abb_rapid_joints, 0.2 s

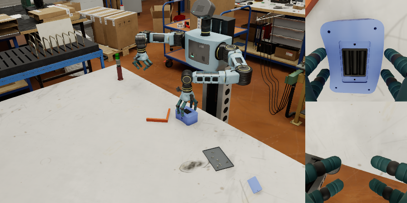R joints 90 59 -75 112 -84 104 -56, 433 -235 166, 0 0 -100, 34 -94 0, 35, tips 19 -26 110, 19 26 110, -19 26 110, -19 -25 110. L joints 83 57 -84 104 -94 90 -136, 472 250 64, 0 0 -100, -100 4 0, 83, tips 19 49 131, 19 -50 131, -19 -50 131, -19 48 131. Torso joints 578. Base. Camera 1422 1207 929, -51 -70 -51, -78 62 -6
T_ROB_R: MoveAbsJ [89.6,58.9,-74.7,112.3,-84.5,104.0,-55.9], vmax, fine, tool0;
T_ROB_R: g_MoveTo 35.2;
T_ROB_R: Set_thumb [18.5,-25.7,110.1];
T_ROB_R: Set_index [18.6,25.8,110.1];
T_ROB_R: Set_middle [-18.6,25.8,110.1];
T_ROB_R: Set_ring [-18.6,-25.4,109.7];
T_ROB_L: MoveAbsJ [82.6,57.2,-84.5,104.0,-94.0,90.5,-135.9], vmax, fine, tool0;
T_ROB_L: g_MoveTo 82.7;
T_ROB_L: Set_thumb [18.5,48.6,130.9];
T_ROB_L: Set_index [18.6,-50.3,130.8];
T_ROB_L: Set_middle [-18.6,-50.3,131.2];
T_ROB_L: Set_ring [-18.6,48.3,131.0];
Set_torso [577.6];
Set_base [0.0,0.0,0.0];

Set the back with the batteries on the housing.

T_ROB_R: g_MoveTo 35.3;
T_ROB_R: Set_thumb [18.5,-26.0,110.6];
T_ROB_R: Set_index [18.6,26.2,110.2];
T_ROB_R: Set_middle [-18.6,25.8,109.3];
T_ROB_R: Set_ring [-18.6,-25.7,109.8];
T_ROB_L: MoveAbsJ [82.6,57.1,-84.4,103.9,-94.0,90.5,-136.0], vmax, fine, tool0;
T_ROB_L: g_MoveTo 93.1;
T_ROB_L: Set_thumb [18.5,55.0,130.9];
T_ROB_L: Set_index [18.6,-54.3,130.8];
T_ROB_L: Set_middle [-18.6,-54.3,131.2];
T_ROB_L: Set_ring [-18.6,55.0,130.9];
Set_base [0.1,-0.2,0.0];
